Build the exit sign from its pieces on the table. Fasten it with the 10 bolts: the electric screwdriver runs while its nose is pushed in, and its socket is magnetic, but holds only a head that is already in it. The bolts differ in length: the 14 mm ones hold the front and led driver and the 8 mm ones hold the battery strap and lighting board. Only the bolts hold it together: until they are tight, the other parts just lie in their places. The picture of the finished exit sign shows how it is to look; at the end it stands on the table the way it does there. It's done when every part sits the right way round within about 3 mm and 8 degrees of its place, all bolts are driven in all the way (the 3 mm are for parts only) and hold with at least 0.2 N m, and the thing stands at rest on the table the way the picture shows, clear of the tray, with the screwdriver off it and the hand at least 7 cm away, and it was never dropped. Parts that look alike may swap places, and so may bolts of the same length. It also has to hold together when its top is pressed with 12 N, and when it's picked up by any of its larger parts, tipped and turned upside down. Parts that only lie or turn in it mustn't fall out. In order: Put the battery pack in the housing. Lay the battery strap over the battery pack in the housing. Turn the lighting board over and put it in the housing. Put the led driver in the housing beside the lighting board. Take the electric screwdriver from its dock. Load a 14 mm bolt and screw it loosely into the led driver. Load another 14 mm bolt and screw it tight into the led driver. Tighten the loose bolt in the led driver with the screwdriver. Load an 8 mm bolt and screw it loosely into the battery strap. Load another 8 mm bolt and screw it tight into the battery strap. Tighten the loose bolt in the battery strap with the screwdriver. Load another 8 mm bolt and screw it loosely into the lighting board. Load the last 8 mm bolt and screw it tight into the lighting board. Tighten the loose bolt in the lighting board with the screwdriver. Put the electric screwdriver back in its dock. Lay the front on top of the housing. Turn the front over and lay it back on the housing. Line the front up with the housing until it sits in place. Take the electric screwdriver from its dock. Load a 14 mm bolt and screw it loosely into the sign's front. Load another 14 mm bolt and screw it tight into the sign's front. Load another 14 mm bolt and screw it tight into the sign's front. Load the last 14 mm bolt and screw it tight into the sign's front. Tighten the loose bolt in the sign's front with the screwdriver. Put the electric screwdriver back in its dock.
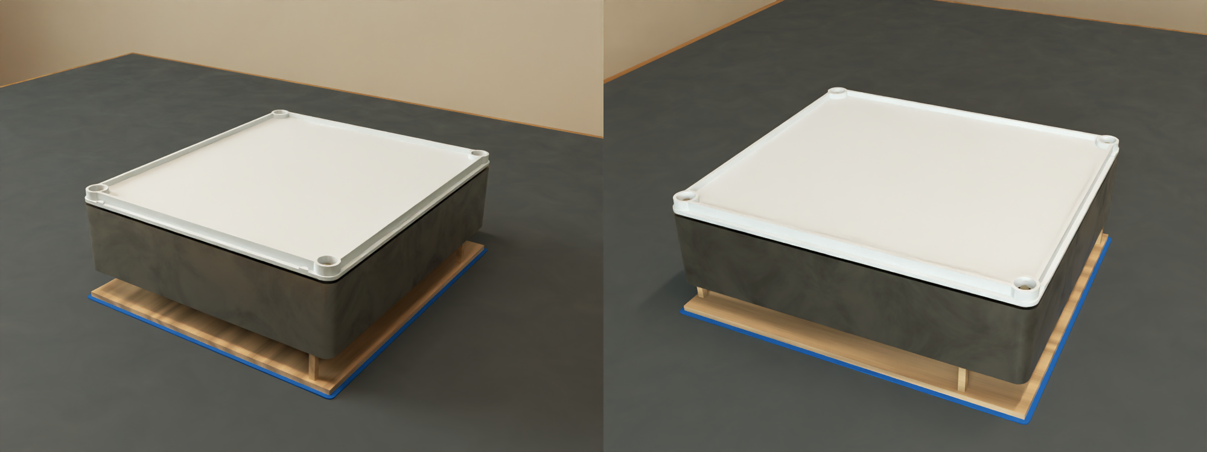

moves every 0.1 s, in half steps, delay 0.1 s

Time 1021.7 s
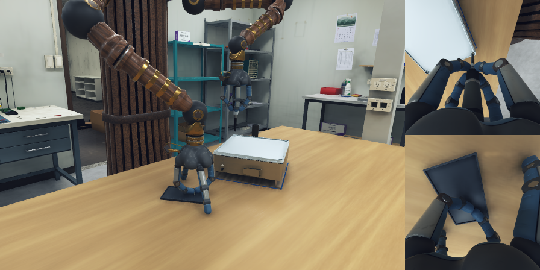C514 R496607466500600500594500534000t500491662i631500669m500510662r368500668e417468453 L541548569502600500400502499023t500520677i520500677m501478678r477501679e599418631

Rr500501500
Rt500498500m500502500r501500500
Rt500497500m500503500r500499500
Rt500496500m500504500
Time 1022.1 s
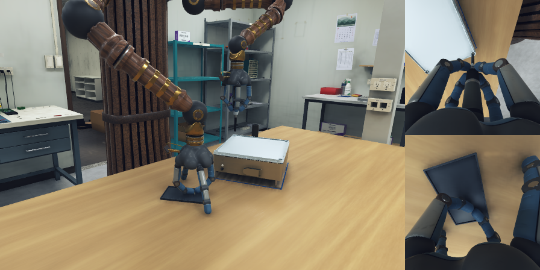C514 R496607466500600500594500534002t500489662i631500669m500511662r368501668e417468453 L541548569502600500400502499023t500520677i520500677m501478678r477501679e599418631

Rr500500501
hold
R498500500r501500501
R498498500r499500499
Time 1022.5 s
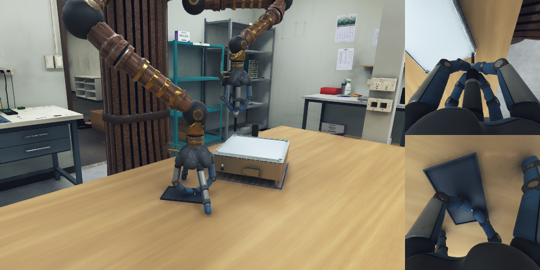C514 R496607466500600500594500534009t500486662i631500669m500515662r367500668e417468453 L541548569502600500400502499023t500520677i520500677m501478678r477501679e599418631

R498490498500502500500
R498482498t500501500i514500490m500499500r486500489
R501474490500510500500i515500489m500498499r487500490
R502468482500518500500t500504497i508500494m500494496r495500496e497484492
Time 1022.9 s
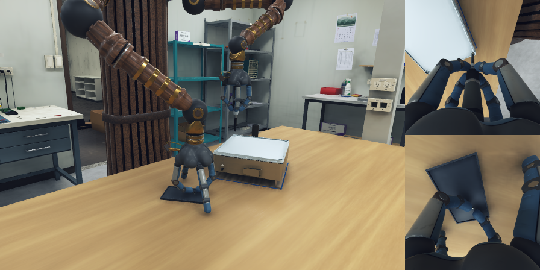C514 R496605466500600500594500533010t500486662i634500667m500515662r364500666e416467453 L541548569502600500400502499023t500520677i520500677m501478678r477501679e599418631

R503472478500522500500t500507495i495500504m500489492r503500503
R503482480500520500500t500507495i492500506m500489493r508500506
R500490488500512500500t500504498i492500506m500494496r508500506
R499496496t500496504i508500493m500506506r494500494
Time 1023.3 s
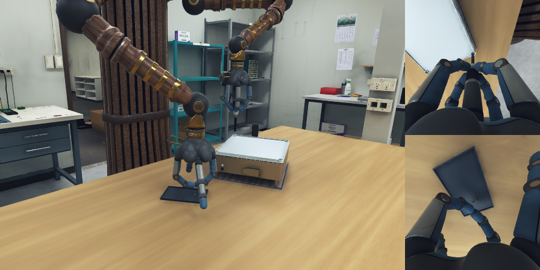C514 R497600461500600500598500519000t500491659i638500664m500507657r360500663e415465451 L541548569502600500400502499023t500520677i520500677m501478678r477501679e599418631

R500498500i510500492
hold
Rr496500497
hold
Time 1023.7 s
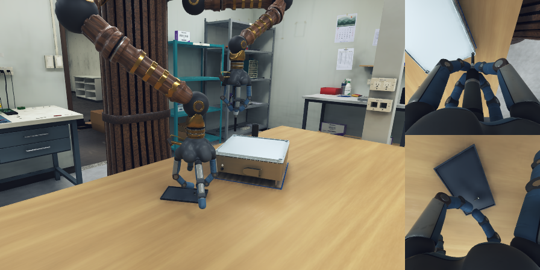C514 R497599460500600500599500517005t500488662i645500658m500512663r356500658e414465451 L541548569502600500400502499023t500520677i520500677m501478678r477501679e599418631

hold
hold
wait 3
R497502504
R499506506
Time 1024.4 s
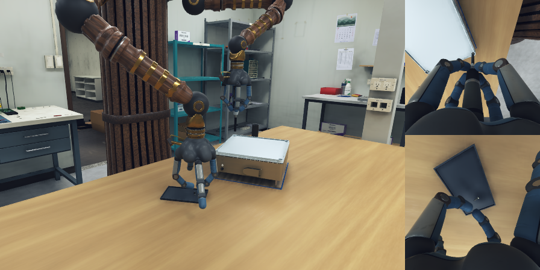C514 R497599460500600500598500517006t500487663i646500658m500513663r354500657e414465451 L541548569502600500400502499023t500520677i520500677m501478678r477501679e599418631

R499514510500502500500
R498522514
R500524514
R500522512498502500500 Lm499534475
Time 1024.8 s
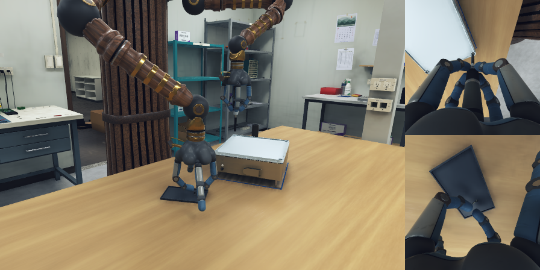C514 R497603462500600500599500516006t500487663i646500658m500513663r354500657e415467452 L541548569502600500400502499023t500520677i520500677m501478678r477501679e599418631

R499516508
R499510506
R499506504
R500504502
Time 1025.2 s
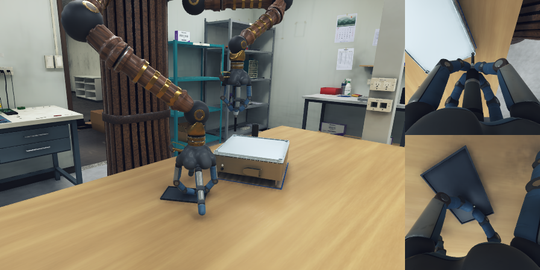C514 R497607464500600500599500516006t500487663i646500658m500513663r354500657e416470454 L541548569502600500400502499023t500520677i520500677m501478678r477501678e599418631

R498502502
R498502502
hold
hold
hold
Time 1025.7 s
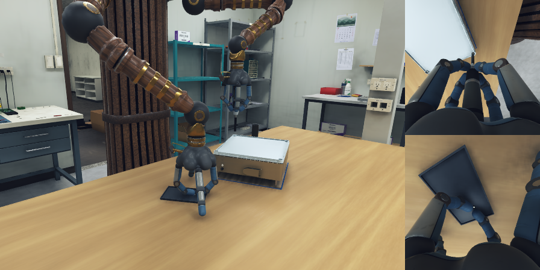C514 R497607464500600499599500516005t500488662i646500658m500512662r354500657e416471454 L541548569502600500400502499023t500520677i520500677m501478678r477501678e599418631

Rt500499501
Rm500501501
R494500499e506498501
R492500499t500501501m500499501
Rt500504501m500496501
Rt500505500
Rt500505500m500495500
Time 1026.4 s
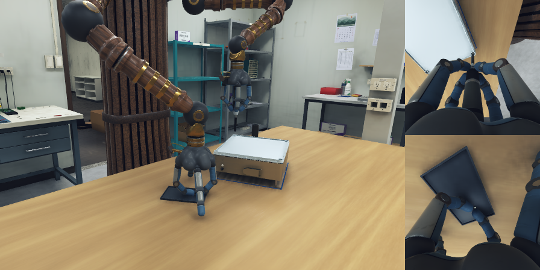C514 R497607464500600499599500516002t500489663i646500658m500511663r354500657e416470454 L541548569502600500400502499023t500520677i520500677m501478678r477501678e599418631

Rt500501499i499500501m500498498r501500501
R496500501t500501499i495500504m500497498r506500505
R496498501i493500506r507500506
R498490502t500502499i493500506r508500506
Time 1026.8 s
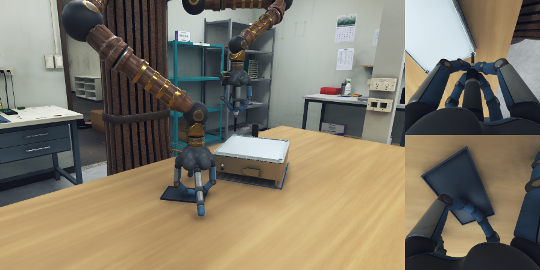C514 R496607464500600499599500516000t500492662i645500659m500508662r355500659e416470454 L541548569502600500400502499023t500520677i520500677m501478678r477501678e599418631

R498484502i492500506r508500506
R498484502i495500504r507500505
R498488500r506500504
R498492500i497500502
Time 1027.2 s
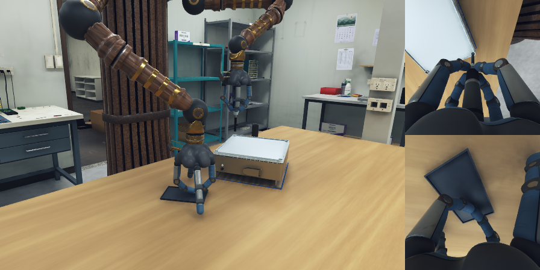C514 R496605464500600499599500516000t500493662i636500666m500508662r365500666e415469453 L541548569502600500400502499023t500520677i520500677m501478678r477501678e599418631

Ri498500501
Rr501500501
Ri498500501
hold
Ri498500501
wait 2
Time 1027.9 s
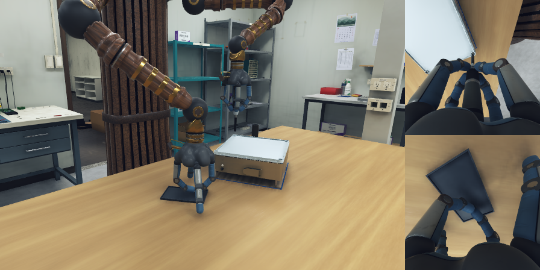C514 R496604463500600500599500516000t500493662i631500669m500508662r369500669e415468453 L541548569502600500400502499023t500520677i520500677m501478678r477501678e599418631

Lm499534476
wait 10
R500496502
R500488502
R498472502
R496456503502500498500e494472487
R497436506504502499500
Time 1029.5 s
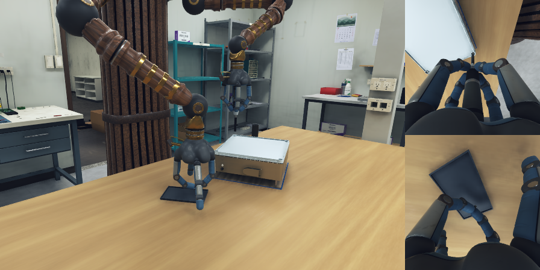C514 R496600463500600500599500516000t500493662i631500669m500508662r369500669e414467452 L541548569502600500400502499023t500520677i520500677m501478678r477501678e599418631

R497426510508506497500 L496496497500498500500
R494432515519510494500 L493494489499492504500
R495446520525514491500 L489490474497484510500
R497458522530518488500e447504501 L482484453496472518500
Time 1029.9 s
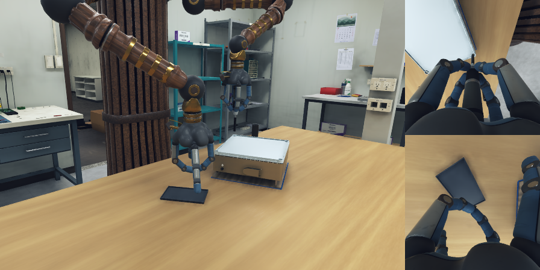C514 R495586466504600509599495510000t500493662i631500669m500508662r369500669e407459448 L540547567499600499400499494023t500520677i520500677m501478678r477501678e599418630

R497466522532518486500 L476480438495462522500
R497470522534518486500 L472476434495456526500
R497472524534518486500 L473474432492456527500
R497472524532518488500 L475472432492456527500
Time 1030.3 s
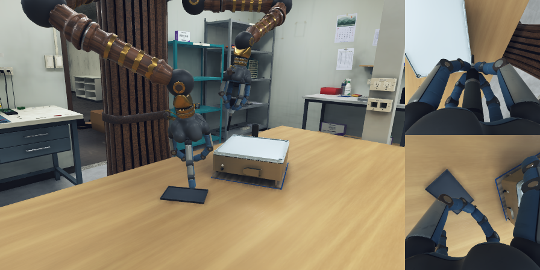C514 R495578472516594531599486493000t500493662i631500669m500508662r369500669e394461450 L535543553483598493408482466023t500520677i520500677m501478678r477501678e599423633

R497472524532520488500 L474472434492454527500
R495474526532520486500 L473474432492454527500e496556518
R494474528534518486500 L471474432493454525500
R494472528534518486500 L469474431493454525500
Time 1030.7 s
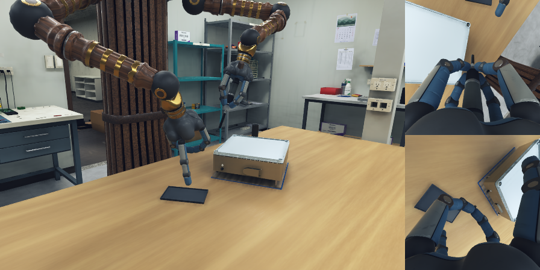C514 R495572477530582549595480475000t500493662i631500669m500508662r369500669e381469455 L528537537468593480431463438023t500520677i520500677m501478678r477501678e599433636

R496472528532518486500e461544537 L471476430491456525500
R497474526532518488500 L469476429491460525500
R499474526532518488500 L464478433493466521500
R499474526532518486500 L460482438494476513500
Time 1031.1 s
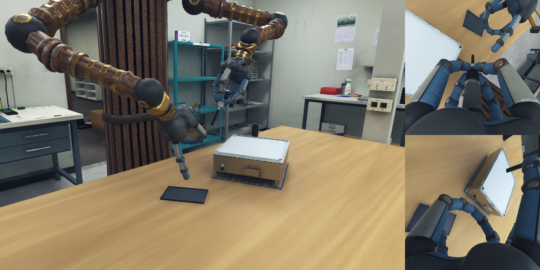C514 R495565483545565562588480457000t500493662i631500669m500507662r369500669e371478464 L522532520460584464462449423023t500520677i520500677m501478678r477500678e597445636

R497476526532518486500 L457486444497488506500
R495478526530518488500 L456488452498496502500i469499477r535500475
R495480524526516489500e480536544 L461488461
R495482520519510492500 L467492472
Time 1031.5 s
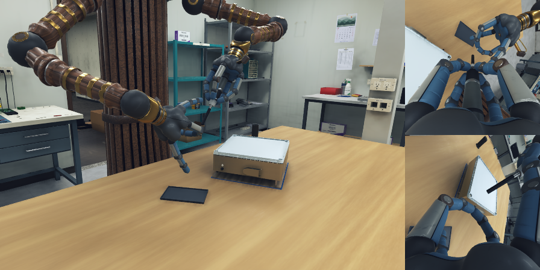C514 R495559489559545567579484441000t500493662i631500669m500507662r369500669e363489476 L512529508459582460471447421023t500520677i520500677m501478678r477501678e594451625

R498488514513506496500 L474494480
R501494508 L485496490
L492496497
hold
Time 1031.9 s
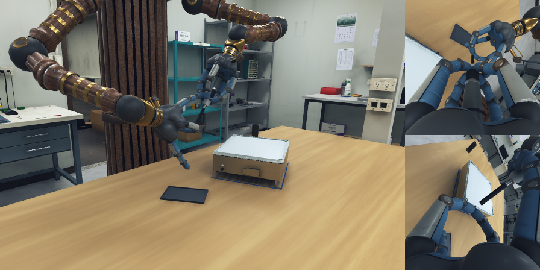C514 R495557490563538568576487436000t500493662i631500669m500507662r369500669e360492480 L508528503460582459471446421023t500520677i520500677m501478678r477500678e593452618

hold
Lm498534475
R499498504
hold
Lt500478486m498534476
hold
L500498502500498500500
hold
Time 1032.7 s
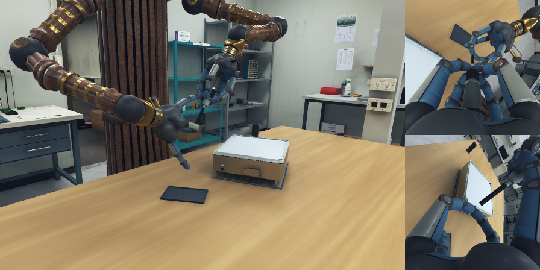C514 R495557490563538568576487437000t500493662i631500669m500507662r369500669e360493480 L508528503460582459471446421023t500520677i520500677m501478678r477500678e593452618

L499496504
hold
L498500502500498500500
L496504499502496500500
L494506499504496501500
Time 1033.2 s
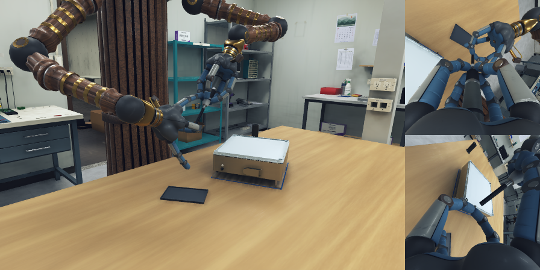C514 R495557490563538568576487437000t500493662i631500669m500507662r369500669e360493480 L507529503460582459472446421023t500520677i520500677m501478678r477500678e592452618

L494508499
L494508501502498500500
L496506503
R499498504 L496504503
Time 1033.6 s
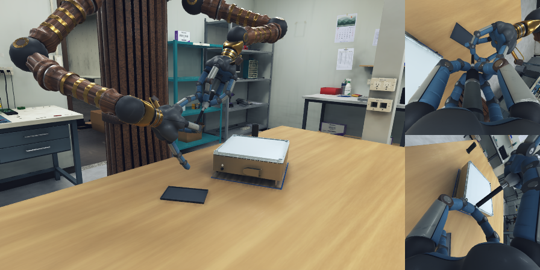C514 R495557490563537568576487437000t500493662i630500669m500507662r369500669e360493481 L507531502460583460473448419023t500520677i520500677m501478678r477500678e592454616

L498502502
L500500502
L501500504
L501498504496504497500
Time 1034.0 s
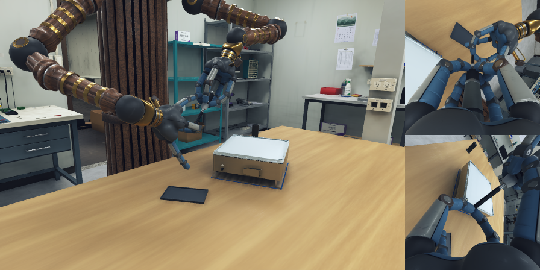C514 R495557490563538568576487437000t500493662i630500669m500508662r369500669e360492480 L506532502460583460474448419023t500520677i520500677m501478678r477501678e591454616

L501494504495510493500
L499494504491518491500
L500496502489522489500
L498500502493516491500
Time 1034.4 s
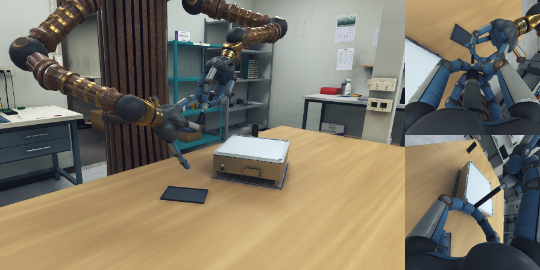C514 R495557491563538568576487437000t500493662i630500669m500508663r369500669e360492480 L506532502461582460465446423023t500520677i520500677m501478678r477501678e592453615

L498502500495510495500
L496504499
L494506499
L494508499
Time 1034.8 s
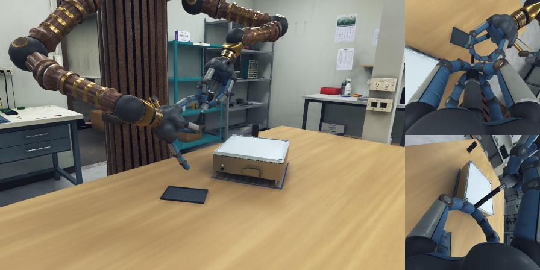C514 R494557490563538568576487437000t500493662i630500669m499508663r369500669e360492480 L506532502461583460456444429023t500520677i520500677m501478678r477501678e592451614

L494508499
L496504499
Rm502497498 L498500502
L501492506
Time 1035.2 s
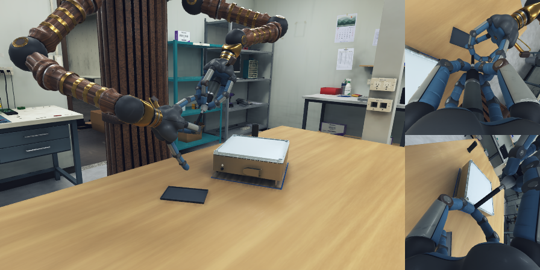C514 R494558490563538568576487437000t500493662i630500669m499508663r369500669e360492480 L506533501461583460456445429023t500520677i520500677m501478678r477501678e592452613

L503488508
L505484511
L506480513
Rm500497498 L509482511
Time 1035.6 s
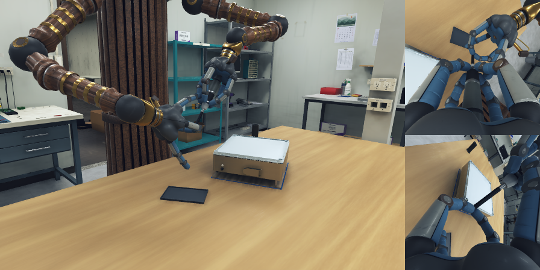C514 R495557490563538568576487437000t500493662i630500669m501508663r369500669e360492480 L506531502461583460456445429023t500520677i520500677m501478678r477501679e592451615

Rm499497498 L507486509
hold
hold
L499496504
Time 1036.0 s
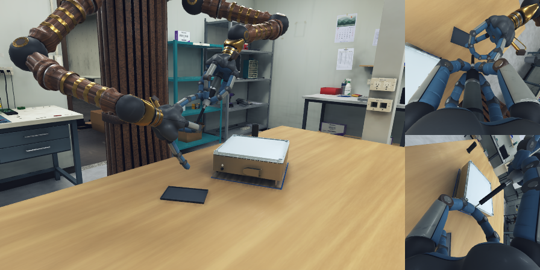C514 R495557490563538568576487437000t500493662i630500669m501507662r369500669e360492480 L508529503461582459457444429023t500520677i520500677m501478678r477501678e593449617

hold
Lm497534476
hold
Lr536499475
hold
hold
hold
hold
hold
Li469500478
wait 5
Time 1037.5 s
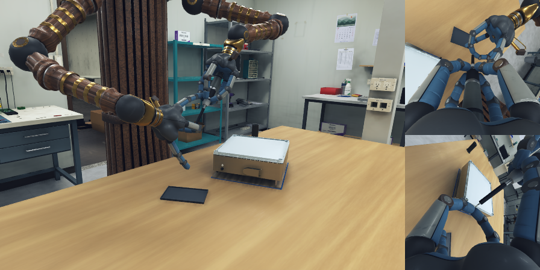C514 R495557490563538568576487437000t500493662i630500669m501507662r369500669e360492480 L508528504461582459457444429023t500520677i520500677m501478678r477501679e593449617

Li469499478
hold
L499498504500502498500
R498498502498500502500t500498500i502500499m499501499r498500499 L507500509
R494498499493500505500t500488502i509500494m499511501r492500494 L520502517
R489496494486500512500t500481501i513500491m499521502r487500490 L540506519501506496500
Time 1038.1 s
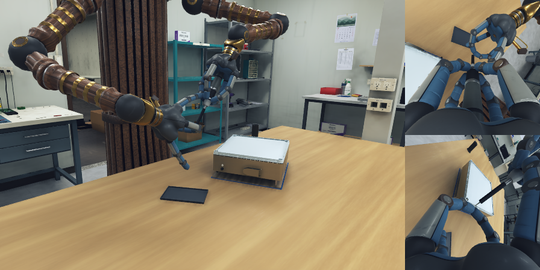C514 R494557490562540567576487437000t500492662i632500668m500508662r368500668e360492480 L509529504461583460455445429023t500520677i520500677m501478678r477501679e593448617

R485494490479500519500t500481500i513500490m500521501r487500490 L560510516503516490500
R484492486477500523500 L577512498506526483500
R482492482475500525500e502418438 L584510477509534479500r536499474
R481494479473500525500t500498500 L586510463509540475500
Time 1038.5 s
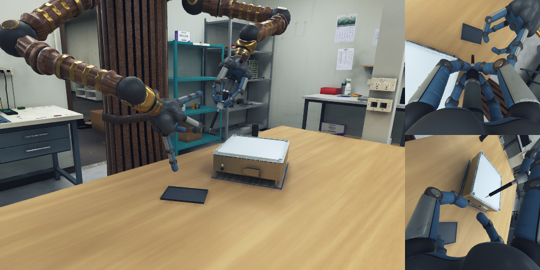C514 R491557487555558560578489439038t500471663i646500658m500529663r354500658e357481472 L523532506464587468440452436023t500520677i520500677m501478678r477501679e595442618

R481494479473500525500 L584512457510542473500
R482492484475500525500 L586512457510540473500
R483490488475500525500e538412442 L586510459508540473500
R483492488473498525500 L588510457508540473500
